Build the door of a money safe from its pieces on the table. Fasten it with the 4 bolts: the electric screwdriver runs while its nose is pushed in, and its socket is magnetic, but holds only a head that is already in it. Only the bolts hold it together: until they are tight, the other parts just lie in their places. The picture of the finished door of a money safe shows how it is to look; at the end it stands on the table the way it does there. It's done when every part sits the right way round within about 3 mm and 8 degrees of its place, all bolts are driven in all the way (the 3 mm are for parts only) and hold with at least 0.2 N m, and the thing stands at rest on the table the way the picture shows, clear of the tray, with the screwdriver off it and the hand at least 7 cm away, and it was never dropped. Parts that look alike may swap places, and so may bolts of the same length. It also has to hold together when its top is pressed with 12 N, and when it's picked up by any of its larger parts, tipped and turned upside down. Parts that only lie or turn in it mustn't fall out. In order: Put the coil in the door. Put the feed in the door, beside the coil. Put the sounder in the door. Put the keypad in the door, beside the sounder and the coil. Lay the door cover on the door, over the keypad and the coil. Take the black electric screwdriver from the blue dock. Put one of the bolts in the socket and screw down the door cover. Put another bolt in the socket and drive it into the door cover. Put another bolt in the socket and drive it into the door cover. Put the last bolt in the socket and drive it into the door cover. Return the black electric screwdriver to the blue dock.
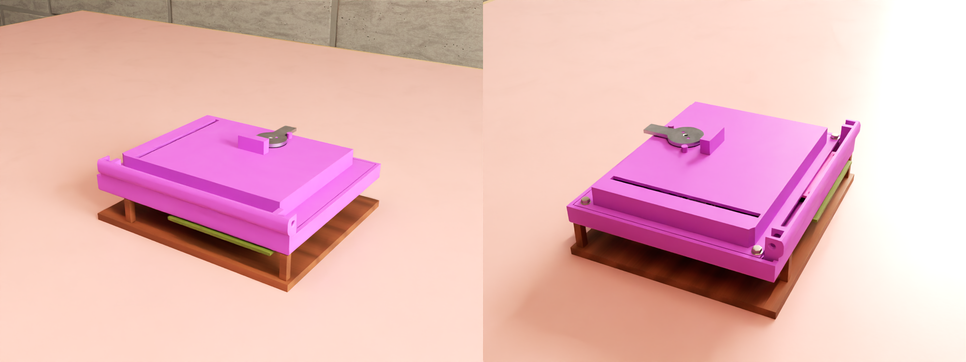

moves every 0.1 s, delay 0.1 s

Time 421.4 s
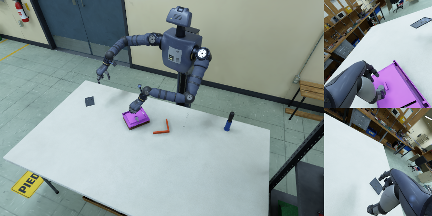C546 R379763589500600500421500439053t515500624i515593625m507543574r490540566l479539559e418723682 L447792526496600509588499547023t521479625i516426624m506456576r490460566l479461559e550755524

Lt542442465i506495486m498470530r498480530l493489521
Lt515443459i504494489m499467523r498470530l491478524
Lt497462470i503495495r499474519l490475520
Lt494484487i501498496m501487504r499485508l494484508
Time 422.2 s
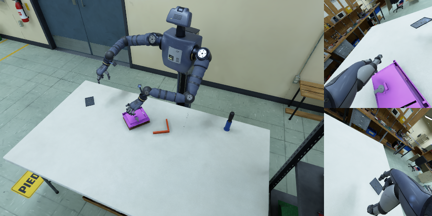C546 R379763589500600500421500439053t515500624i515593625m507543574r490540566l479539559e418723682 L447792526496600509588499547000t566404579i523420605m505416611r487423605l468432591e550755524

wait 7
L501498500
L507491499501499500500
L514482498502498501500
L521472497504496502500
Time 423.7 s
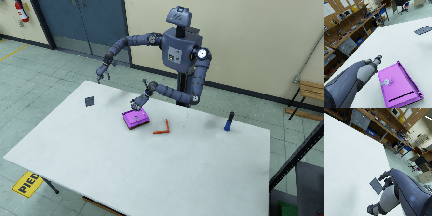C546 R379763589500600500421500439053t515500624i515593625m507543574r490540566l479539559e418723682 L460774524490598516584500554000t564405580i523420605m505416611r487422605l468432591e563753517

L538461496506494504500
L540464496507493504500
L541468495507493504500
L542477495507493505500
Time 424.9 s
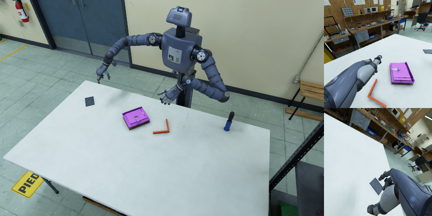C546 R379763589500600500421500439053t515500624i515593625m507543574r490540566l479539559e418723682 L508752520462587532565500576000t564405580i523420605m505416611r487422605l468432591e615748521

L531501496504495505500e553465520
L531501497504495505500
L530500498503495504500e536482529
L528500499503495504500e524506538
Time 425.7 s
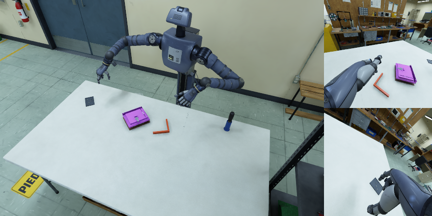C546 R379763589500600500421500439053t515500624i515593625m507543574r490540566l479539559e418723682 L537751516443575533551500586000t564405580i523420605m505416611r487422605l468432591e647744558

L539503497504494506500
L538502498503494506500
L539502499503493506500
L540502499504493507500
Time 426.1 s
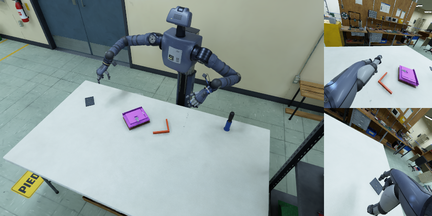C546 R379763589500600500421500439053t515500624i515593625m507543574r490540566l479539559e418723682 L552752515434569531543500590000t564405580i523420605m505416611r487422605l468432591e648748575

L538501498503494507500
L534501497502495506500
L536501497503494507500
L540502497503493508500
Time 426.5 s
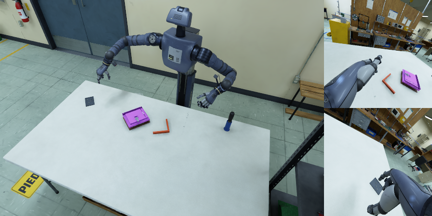C546 R379763589500600500421500439053t515500624i515593625m507543574r490540566l479539559e418723682 L568752514425560527534500594000t564405580i523420605m505416611r487422605l468432591e645750592

L538502498502494507500
L533501499502495506500
L536501498502494507500
L542501497502493508500
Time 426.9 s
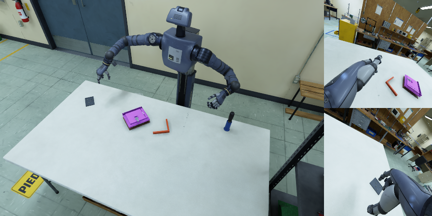C546 R379763589500600500421500439053t515500624i515593625m507543574r490540566l479539559e418723682 L586752512416549520523500597000t564405580i523420605m505416611r487422605l468432591e640753602

L540501497501493507500
L534501498501494506500
L535501498501494507500
L540500497501494508500
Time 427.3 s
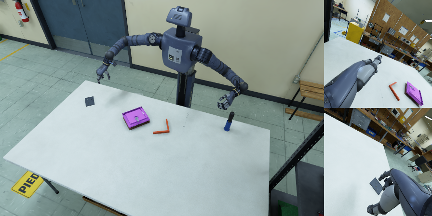C546 R379763589500600500421500439053t515500624i515593625m507543574r490540566l479539559e418723682 L600752511410541513514500599000t564405580i523420605m505416611r487422605l468432591e638754605

L539501497501494507500
L534503498501494506500
L534506497500494507500
L538509497500493508500
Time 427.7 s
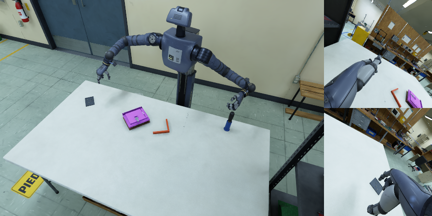C546 R379763589500600500421500439053t515500624i515593625m507543574r490540566l479539559e418723682 L617752509405531505505500600000t564405580i523420605m505416611r487422605l468432591e637754604

L542516496500493508500
L545523497499492509500
L546529497499492509500
L545532497499492508500
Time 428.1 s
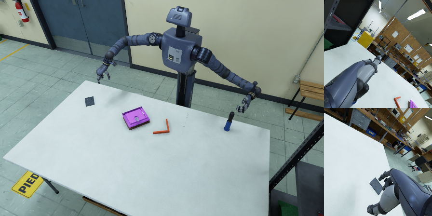C546 R379763589500600500421500439053t515500624i515593625m507543574r490540566l479539559e418723682 L637760507402516492492500600000t564405580i523420605m505416611r487422605l468432591e637758598

L542533497499493508500
L539534496499493508500
L523530494499494506500
L504523492500495505500
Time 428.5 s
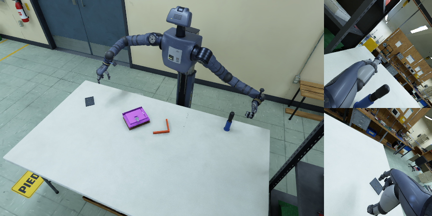C546 R379763589500600500421500439053t515500624i515593625m507543574r490540566l479539559e418723682 L654772505402505482482500598000t564405580i523420605m505416611r487422605l468432591e638758588

L490513493500497503500e493508501
L484504496
L488500499
hold
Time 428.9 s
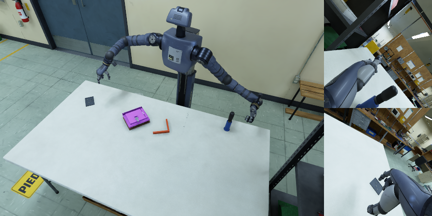C546 R379763589500600500421500439053t515500624i515593625m507543574r490540566l479539559e418723682 L652778502403499477477500597000t564405580i523420605m505416611r487422605l468432591e636761587

hold
hold
hold
L500500500
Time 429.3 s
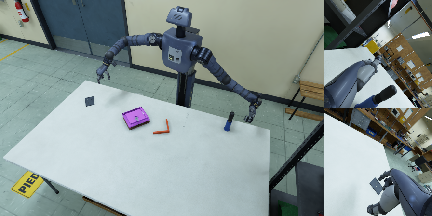C546 R379763589500600500421500439053t515500624i515593625m507543574r490540566l479539559e418723682 L651778502403500477477500597000t564405580i523420605m505416611r487422605l468432591e635762587

hold
hold
hold
hold
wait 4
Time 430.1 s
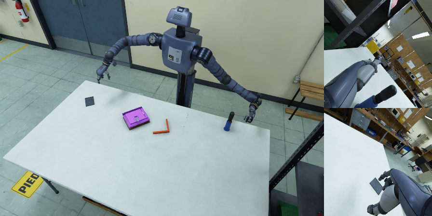C546 R379763589500600500421500439053t515500624i515593625m507543574r490540566l479539559e418723682 L651778502403500477477500597000t564405580i523420605m505416611r487422605l468432591e635762587

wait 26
L498500500
L491499498
L483499497
L476499496
L473499495
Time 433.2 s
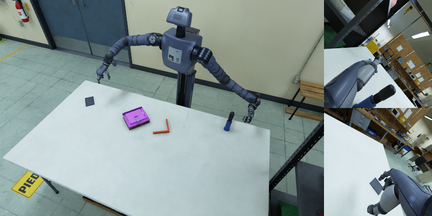C546 R379763589500600500421500439053t515500624i515593625m507543574r490540566l479539559e418723682 L647778501403500477477500597000t564405580i523420605m505416611r487422605l468432591e633763589

L473498495
L474499496
L476500497
L477500498
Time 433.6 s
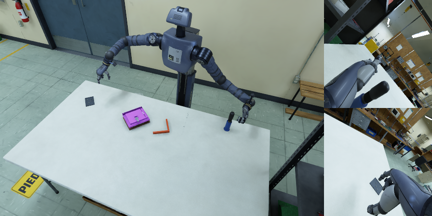C546 R379763589500600500421500439053t515500624i515593625m507543574r490540566l479539559e418723682 L635778499403500477477500597000t564405580i523420605m505416611r487422605l468432591e627767594

L477500499
L479500500
L483500503
L486500507
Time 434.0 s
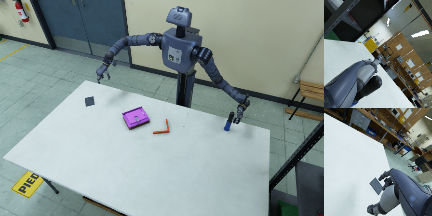C546 R379763589500600500421500439053t515500624i515593625m507543574r490540566l479539559e418723682 L625778499403500477477500597000t564405580i523420605m505416611r487422605l468432591e622770598

L489500510
L491500511
L492499510
L494499509
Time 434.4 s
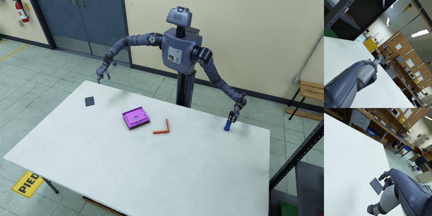C546 R379763589500600500421500439053t515500624i515593625m507543574r490540566l479539559e418723682 L620778502403500477477500597000t564405580i523420605m505416611r487422605l468431591e618771603

L497500506
Ll500501501
hold
Li500513493m500514492r501514492
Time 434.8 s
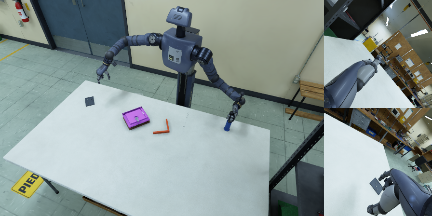C546 R379763589500600500421500439053t515500624i515593625m507543574r490540566l479539559e418723682 L618777504402500478478501598000t564405580i523420605m505416611r487422605l468430591e616771605

hold
L499500502501499500500i500512492m500513492r501513492l500501499
Li499510491m500511490r500499502
Li499509490m500510490
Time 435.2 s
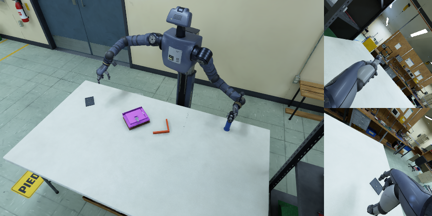C546 R379763589500600500421500439053t515500624i515593625m507543574r490540566l479539559e418723682 L618778505402501478478501598000t564405580i523434597m505431602r488436597l468430591e616771605

Li500507490m500509489
Li500499501m500507489
Li500501499m500501499r500503498l501505496
Lt499499499i500501498m500501498
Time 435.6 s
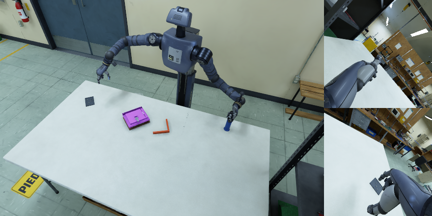C546 R379763589500600500421500439053t515500624i515593625m507543574r490540566l479539559e418723682 L618777505403501478478501597000t564405580i522441589m505442590r487432601l468431591e616771605

Lt498498499i500502497m500502498r500504497l501505497
Lt496498499i500503497m500502497r500505496
Lt495498499i500503496m500503496r500505496l500505498
Li500503496m500503495r501505495l500505497
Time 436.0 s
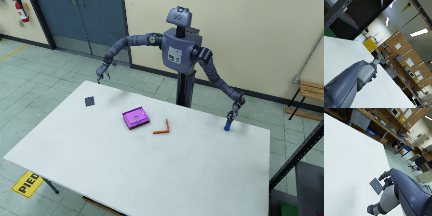C546 R379763589500600500421500439053t515500624i515593625m507543574r490540566l479539559e418723682 L618777505403501478478501597000t562403579i522442589m505443589r487436597l469434588e616771605

Lt496498499i500503496r501505495
Lt496498499i500502496m500502496
Li500502496m500502496r500503497l501503498
Li500502496m500502496r500503497
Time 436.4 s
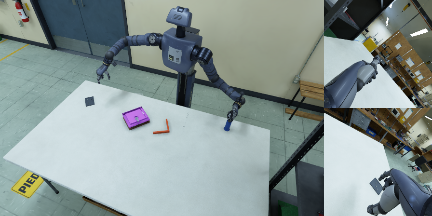C546 R379763589500600500421500439053t515500624i515593625m507543574r490540566l479539559e418723682 L618777505403501478478501597000t556401578i522446585m505446587r488442591l469437587e616771605

Li500502496m500502496r500503497
L500499502i500502496m500502496r500503497
L500494502i500502496m500502496r500503497
L499489502i500502496m500502496r500502497l500502499
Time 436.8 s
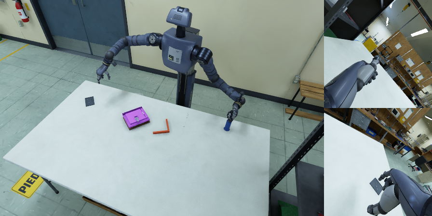C546 R379763589500600500421500439053t515500624i515593625m507543574r490540566l479539559e418723682 L618777505403501478478501597000t555400578i522449584m505449585r488444588l469438586e616771605

L499484502i500502496m500502496r500502497
L499480502i500502496m500502496r500502497l500502499e506493507
L500476500i500502496m500502495r500502497l500502499
L500474499i500502496r500502497
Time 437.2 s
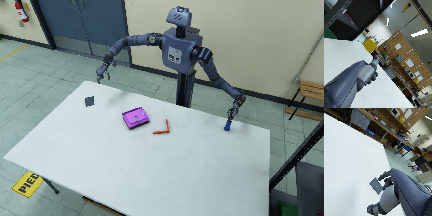C546 R379763589500600500421500439053t515500624i515593625m507543574r490540566l479539559e418723682 L618771505403500477477500597000t555400578i522451582m505452583r488447586l469440586e618769607

L500472499m500501495r500502497
L500470500i500502496m500501495r500502497l501502499
L499468501m500501495r500502497
L500468501i500501496m500501495r500502497l501502499
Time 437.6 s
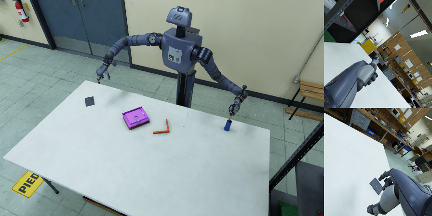C546 R379763589500600500421500439053t515500624i515593625m507543574r490540566l479539559e418723682 L618759505403500477477500597000t555400578i522453581m505454581r488450585l469441585e621766609

L500474500i500501495m500501495r500502497l500502499
L500481500m500501495r500502497
L500490500i500501495m500501495r500502496l500502499
Li500501495m500501495
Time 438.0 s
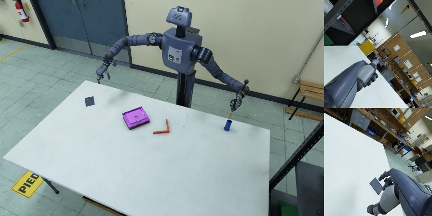C546 R379763589500600500421500439053t515500624i515593625m507543574r490540566l479539559e418723682 L618748505403500477477500597000t555400578i522455579m505456580r488452583l470444584e624763610

Lm500501494r500502496l500502499
Li500501495l500502499
Lm500500494r500501496
Lm500500494r500501496l501501499
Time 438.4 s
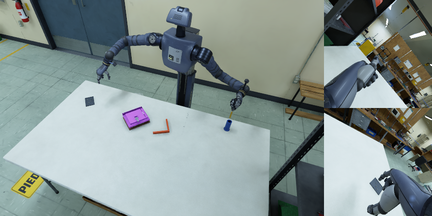C546 R379763589500600500421500439053t515500624i515593625m507543574r490540566l479539559e418723682 L618748505403500477477500597000t555400578i521457578m505459578r488455581l470446583e625763610

Li500501495m500500494r500501496l501501498
Lm500500494r500501496
Lr500501496l500502498
Li501500495m500500494r500501496
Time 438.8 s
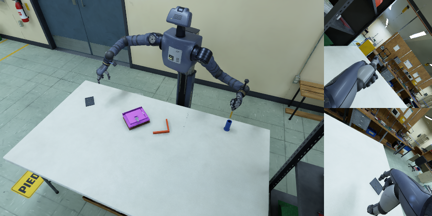C546 R379763589500600500421500439053t515500624i515593625m507543574r490540566l479539559e418723682 L618748505403500477477500597000t555400578i521459577m505460577r488457580l471447582e624763610

Lr500501496
Lt499500500i500500495r500501496l500501498
Li500500495m500500494r500501496l500501498
Li500500495r500501496
